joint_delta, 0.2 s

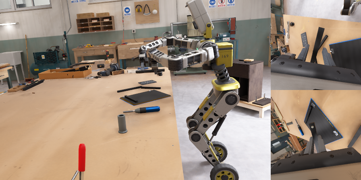R joints 103 26 -111 74 -33 52 26, 539 -7 175, 0 71 -70, 0 -70 -71, 14. L joints 81 40 -77 105 -73 59 -121, 432 6 175, 0 -70 -71, 0 71 -70, 45. Torso joints 320. Base. Camera 317 1846 521, 15 -95 -26, -99 -13 -8

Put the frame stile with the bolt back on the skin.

R500500500500500500500486 L503509506502509508495500
